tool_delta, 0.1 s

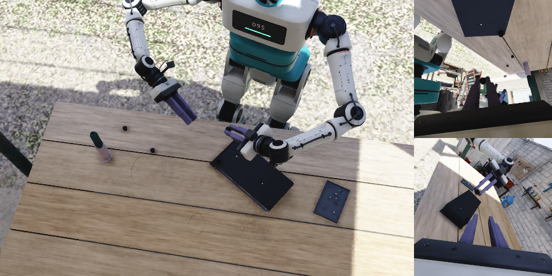R -115 1421 803, 64 37 -67, -40 -58 -71, 31. L 31 1428 756, -58 55 60, -66 11 -74, 16. Base. Camera 1661, -3 89 45, 100 4 0

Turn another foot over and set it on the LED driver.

R448497492518474508498 L525490516495531494484 B500500500
